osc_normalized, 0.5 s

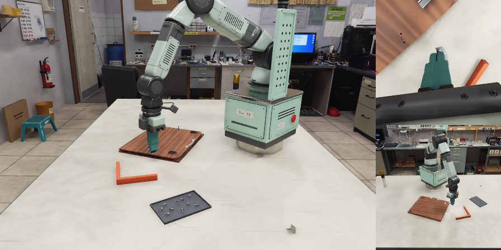R 171 435 71, 0 0 -100, -100 7 0, 0. Camera -596 1012 487, 67 -66 -33, -70 -72 1

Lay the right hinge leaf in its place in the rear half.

[0.387, 0.013, -0.030, -0.002, 0.006, -0.563, 0.99]
